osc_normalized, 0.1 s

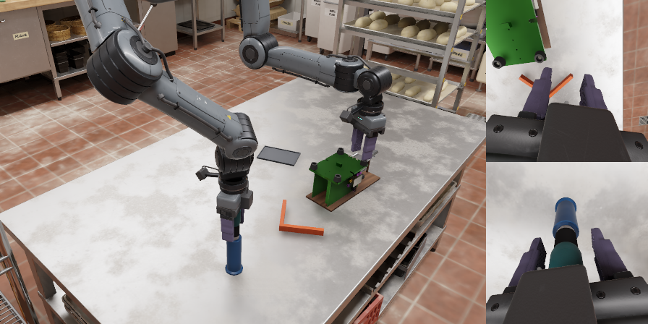R 329 -111 908, 0 0 -100, 42 -91 0, 62. L 430 301 1001, 0 0 -100, 93 -38 0, 40. Base. Camera 917 -682 1616, -59 61 -53, 71 70 1

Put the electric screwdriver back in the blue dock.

[0.003, 0.002, 0.057, 0.000, 0.000, 0.000, -0.32, 0.000, 0.000, 0.000, 0.000, 0.000, 0.000, 0.15, 0.000, 0.000, 0.000]
